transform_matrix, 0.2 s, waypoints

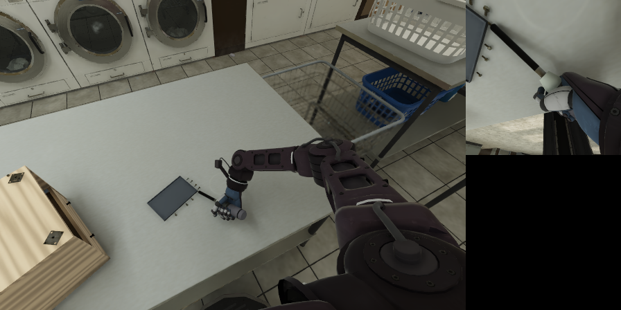R 383 -100 50, -40 90 -17, -16 -25 -95, 0, tips 30 53 86, 16 30 60, 5 28 60, -7 25 55, -18 24 55. Base. Head -26 51. Camera 120 -36 698, 56 -27 -78, -44 -90 0
matrix: 0.903 -0.156 -0.401 0.383 0.356 -0.252 0.900 -0.100 -0.241 -0.955 -0.173 0.050; gripper: 0.000; thumb: 0.030 0.053 0.086; index: 0.016 0.030 0.060; middle: 0.005 0.028 0.060; ring: -0.007 0.025 0.055; little: -0.018 0.024 0.055
base: 0.000 0.000 0.000
head: -0.450 0.897

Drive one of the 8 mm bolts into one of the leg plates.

matrix: 0.903 -0.154 -0.402 0.383 0.357 -0.256 0.899 -0.099 -0.241 -0.954 -0.176 0.051; thumb: 0.028 0.056 0.085; index: 0.018 0.039 0.044; middle: 0.005 0.036 0.048; ring: -0.009 0.036 0.046; little: -0.019 0.033 0.039
head: -0.448 0.897
